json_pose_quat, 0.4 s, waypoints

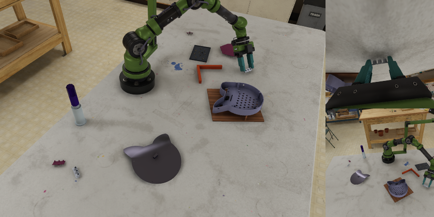R 450 340 26, 45 -32 -84, 58 81 0, 45. Camera 542 -841 811, -31 64 -70, 90 44 1
{"arm": {"position": [0.450, 0.340, 0.026], "rotation": [0.271, 0.292, 0.913, -0.086], "gripper": 0.045}}

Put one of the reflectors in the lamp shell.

{"arm": {"position": [0.448, 0.333, 0.056], "rotation": [0.222, 0.349, 0.910, -0.027], "gripper": 0.044}}
